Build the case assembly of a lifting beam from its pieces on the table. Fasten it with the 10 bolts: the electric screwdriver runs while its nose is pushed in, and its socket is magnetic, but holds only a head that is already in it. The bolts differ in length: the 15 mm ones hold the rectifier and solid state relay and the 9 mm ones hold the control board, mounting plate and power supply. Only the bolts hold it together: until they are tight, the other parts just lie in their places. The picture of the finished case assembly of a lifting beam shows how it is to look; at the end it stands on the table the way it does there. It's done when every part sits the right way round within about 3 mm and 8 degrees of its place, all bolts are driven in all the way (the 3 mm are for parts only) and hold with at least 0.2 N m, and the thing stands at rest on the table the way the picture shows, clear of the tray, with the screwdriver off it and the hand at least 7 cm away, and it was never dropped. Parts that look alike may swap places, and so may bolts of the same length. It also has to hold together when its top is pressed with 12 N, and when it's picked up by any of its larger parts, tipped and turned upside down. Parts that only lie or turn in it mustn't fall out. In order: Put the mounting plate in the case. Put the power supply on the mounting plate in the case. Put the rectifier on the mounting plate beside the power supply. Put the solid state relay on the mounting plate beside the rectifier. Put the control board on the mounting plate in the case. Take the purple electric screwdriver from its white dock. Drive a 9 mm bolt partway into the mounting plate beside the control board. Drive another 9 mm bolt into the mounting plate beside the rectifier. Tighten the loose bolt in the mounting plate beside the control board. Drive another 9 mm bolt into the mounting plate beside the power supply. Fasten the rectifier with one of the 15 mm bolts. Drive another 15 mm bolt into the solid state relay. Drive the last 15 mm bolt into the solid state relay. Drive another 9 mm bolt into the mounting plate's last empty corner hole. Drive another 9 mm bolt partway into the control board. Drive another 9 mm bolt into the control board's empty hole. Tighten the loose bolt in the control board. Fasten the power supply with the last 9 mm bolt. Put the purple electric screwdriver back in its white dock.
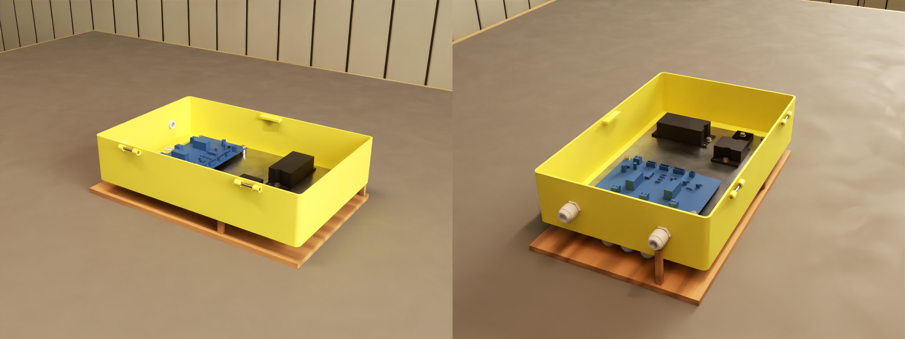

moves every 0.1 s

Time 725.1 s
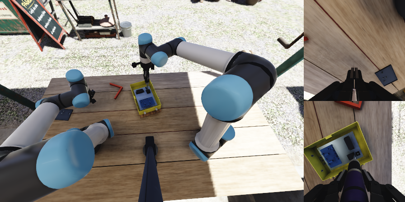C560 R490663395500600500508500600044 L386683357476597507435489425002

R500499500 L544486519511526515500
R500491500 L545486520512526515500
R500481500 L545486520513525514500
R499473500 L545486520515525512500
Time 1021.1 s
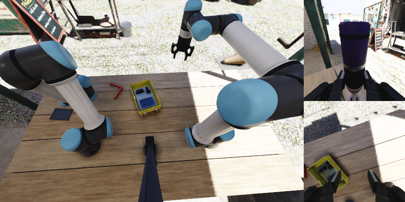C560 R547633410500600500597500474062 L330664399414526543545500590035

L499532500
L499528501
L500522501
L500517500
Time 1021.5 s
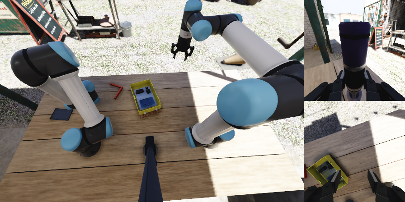C560 R547633410500600500597500474062 L330676399413526543544500590035

L500511500
L500505500
hold
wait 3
L500500500
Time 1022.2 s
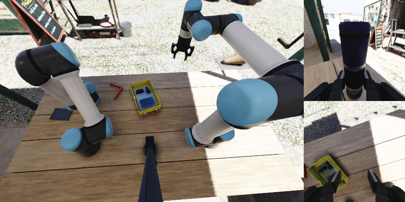C560 R547633410500600500597500474062 L330679399413526543544500590035

L500501500
L501502500
L501503500
L500500500
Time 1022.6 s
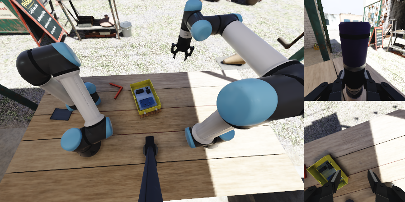C560 R547633410500600500597500474062 L330680399413525543544500590035

hold
hold
hold
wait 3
L500499500500500500520
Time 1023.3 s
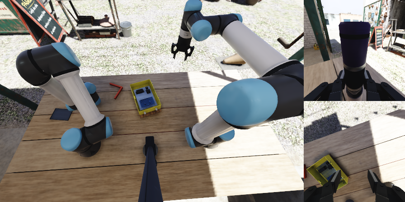C560 R547633410500600500597500474062 L330680399413526543544500590036

hold
hold
hold
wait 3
L505500498
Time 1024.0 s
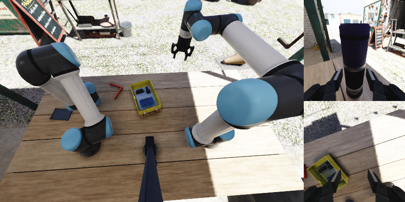C560 R547633410500600500597500474062 L330680399413526543544500590056

L512500494
L518500491
L522500489
L521500489
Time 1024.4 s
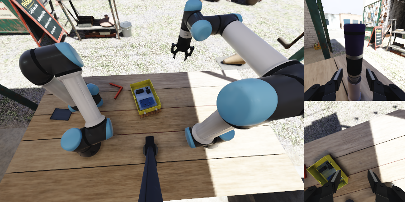C560 R547633410500600500597500474062 L337680396414526543545500590056

L518500491
L511501494
hold
hold
